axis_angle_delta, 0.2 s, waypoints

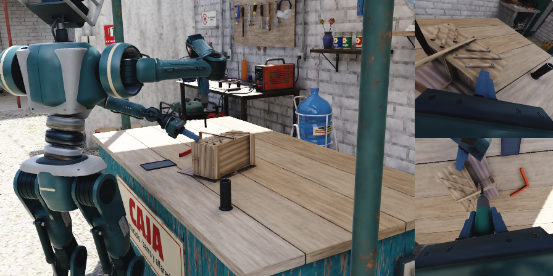R 532 -314 354, 14 -10 -99, 58 82 0, 32. L 421 -312 169, 12 -87 -47, -99 -13 -1, 0. Base. Camera -1197 -972 599, 91 34 -24, 35 -94 -3

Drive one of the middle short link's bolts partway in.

right position: -5.8 -6.5 -0.3; rotation: -0.77 0.63 0.10 0.6; gripper: 0.0
left position: -0.1 0.0 0.0; rotation: 0.35 0.08 -0.93 0.5
base: 0.0 0.0 0.0
